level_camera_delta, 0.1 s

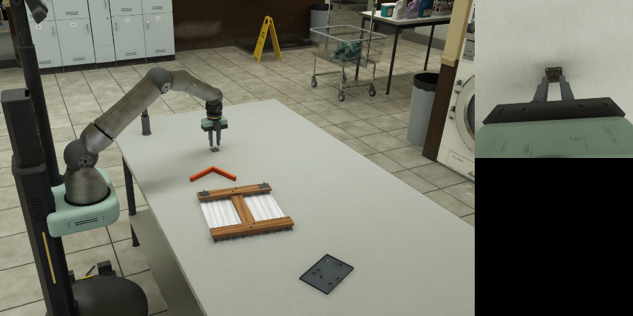R -99 883 1887, 0 100 0, 93 0 38, 22. Base. Camera 919, 0 45 89, 100 0 0

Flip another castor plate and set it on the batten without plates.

R500513500500500500500
